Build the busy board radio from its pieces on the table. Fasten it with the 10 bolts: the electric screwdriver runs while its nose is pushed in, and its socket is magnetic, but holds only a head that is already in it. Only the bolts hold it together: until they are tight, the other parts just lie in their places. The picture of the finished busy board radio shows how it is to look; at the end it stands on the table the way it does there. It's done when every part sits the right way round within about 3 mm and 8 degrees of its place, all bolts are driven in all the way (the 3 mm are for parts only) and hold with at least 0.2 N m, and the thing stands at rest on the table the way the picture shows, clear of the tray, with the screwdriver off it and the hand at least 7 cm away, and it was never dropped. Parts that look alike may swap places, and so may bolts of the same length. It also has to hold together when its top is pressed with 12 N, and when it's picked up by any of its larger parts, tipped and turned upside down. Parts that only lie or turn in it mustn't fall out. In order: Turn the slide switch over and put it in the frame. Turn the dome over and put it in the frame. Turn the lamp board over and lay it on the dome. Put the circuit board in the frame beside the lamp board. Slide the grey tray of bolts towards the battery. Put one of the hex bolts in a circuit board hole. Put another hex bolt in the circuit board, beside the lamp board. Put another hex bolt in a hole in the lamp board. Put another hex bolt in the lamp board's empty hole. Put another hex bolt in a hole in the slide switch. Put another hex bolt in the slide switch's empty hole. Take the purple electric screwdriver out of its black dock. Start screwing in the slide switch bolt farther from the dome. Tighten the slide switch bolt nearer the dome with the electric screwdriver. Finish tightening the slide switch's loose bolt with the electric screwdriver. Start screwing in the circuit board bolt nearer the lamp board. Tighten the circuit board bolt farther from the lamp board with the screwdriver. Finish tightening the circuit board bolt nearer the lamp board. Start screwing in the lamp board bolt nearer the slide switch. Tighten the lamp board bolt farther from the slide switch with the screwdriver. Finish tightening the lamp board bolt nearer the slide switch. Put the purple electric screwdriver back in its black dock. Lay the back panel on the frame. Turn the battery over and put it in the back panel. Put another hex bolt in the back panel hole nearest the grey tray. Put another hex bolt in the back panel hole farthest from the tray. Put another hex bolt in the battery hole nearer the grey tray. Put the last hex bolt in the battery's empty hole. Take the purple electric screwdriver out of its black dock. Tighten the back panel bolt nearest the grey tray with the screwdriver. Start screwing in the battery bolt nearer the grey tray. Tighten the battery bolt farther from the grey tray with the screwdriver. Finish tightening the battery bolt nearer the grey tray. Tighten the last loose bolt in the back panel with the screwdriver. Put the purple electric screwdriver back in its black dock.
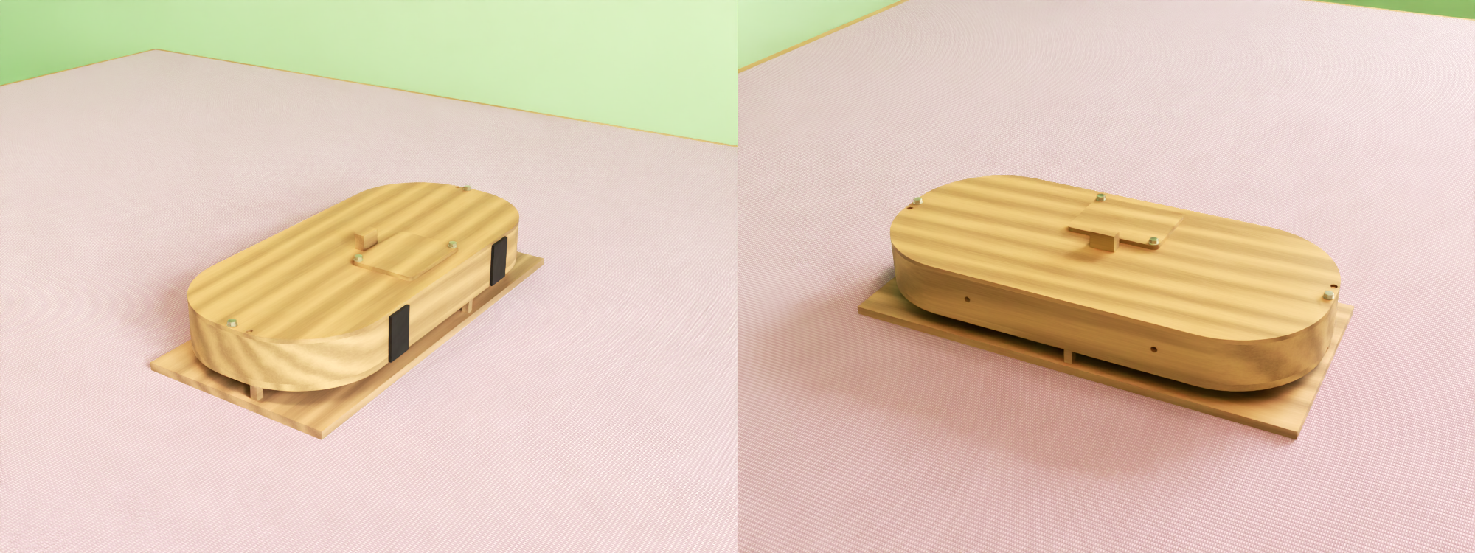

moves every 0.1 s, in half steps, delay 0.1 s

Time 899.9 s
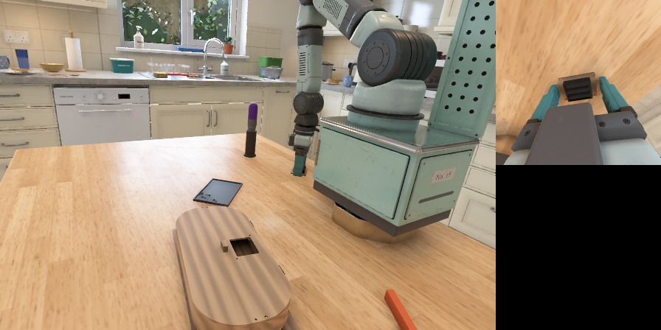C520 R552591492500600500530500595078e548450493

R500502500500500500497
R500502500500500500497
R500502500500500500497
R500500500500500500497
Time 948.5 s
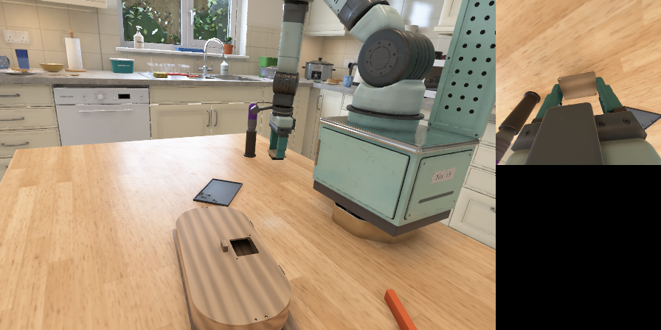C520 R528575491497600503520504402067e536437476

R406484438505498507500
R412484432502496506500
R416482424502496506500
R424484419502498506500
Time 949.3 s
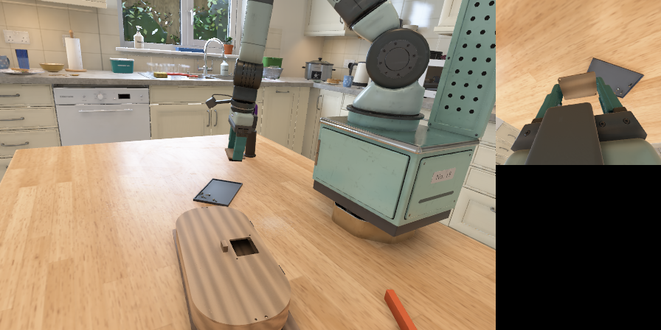C520 R494569461489599508523510403067e518432444

R456486401499496503500
R463484396499496503500
R470484392499498503500
R481488392499498503500
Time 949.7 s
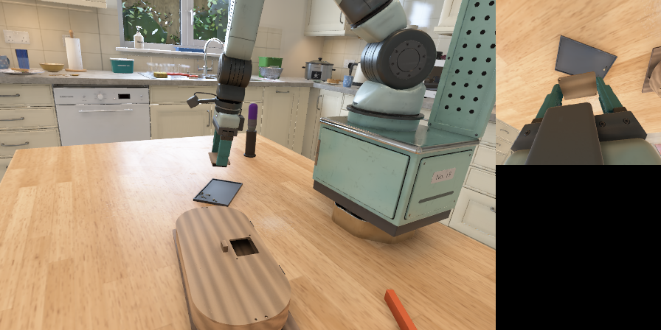C520 R484566440487599507525510404067e514431421

R491488391496498501500
R500488392496498499500
R506490392496498499500
R510490390497496499500
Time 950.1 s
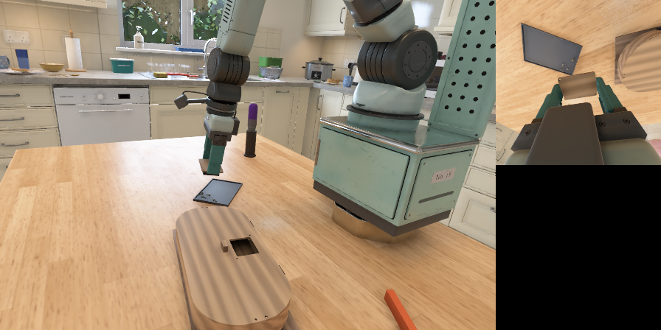C520 R482563418486599504526508404067e518430400

R518490390497496499500
R526492389497496497500
R534496392497498497500
R540498397497498497500
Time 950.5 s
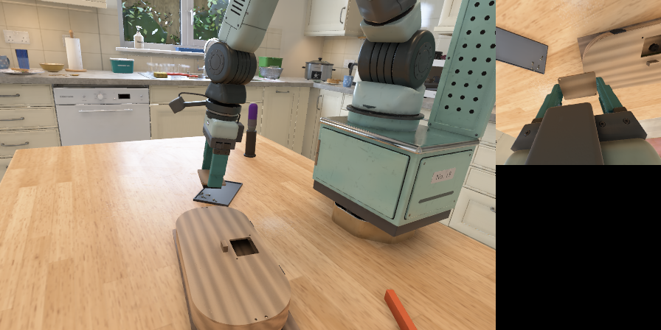C520 R486561395487599502528506404067e527430381

R547500400496496495500
R551502405496496495500
R549508417496496495500
R544514427496498495500
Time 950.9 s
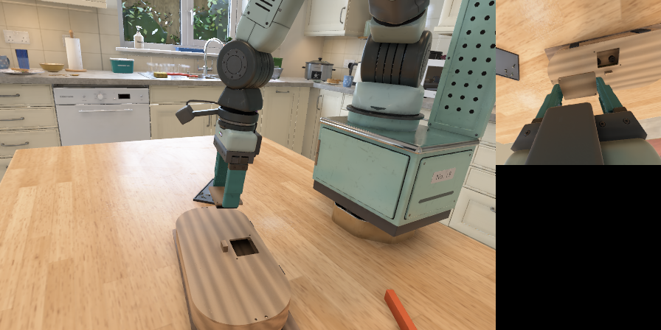C520 R495561374490599500530503405067e539431368

R536520445
R526524461499498496500
R516524479
R507522491
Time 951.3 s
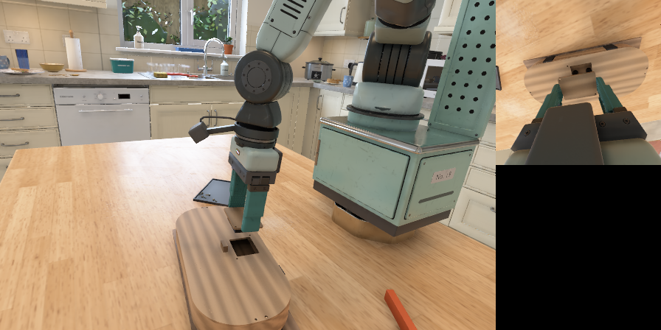C520 R502565362493600498532500405067e544434362

R502514499
hold
hold
R500500500
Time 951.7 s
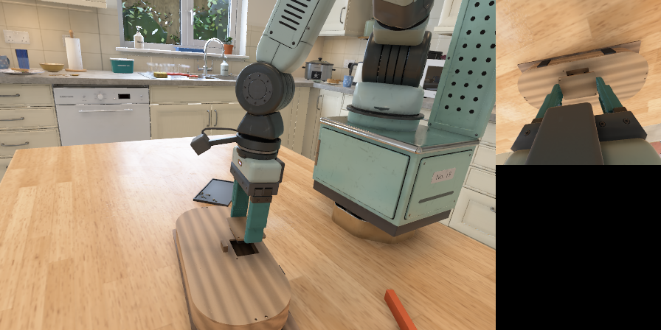C520 R503568361493600498532500405067e541435361

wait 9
R500504500
R501512497499500503500
R501518497
R502518499
